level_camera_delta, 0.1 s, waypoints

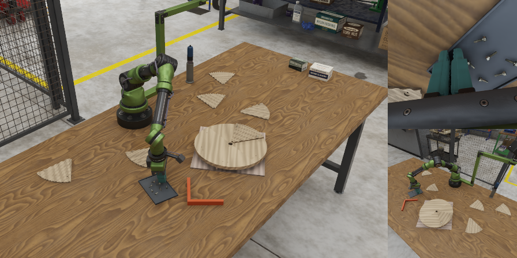R -106 1061 1199, 8 99 15, -7 15 -99, 7. Camera 1079, 1 57 82, 100 -2 0

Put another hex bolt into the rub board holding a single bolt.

R501500501501500499499
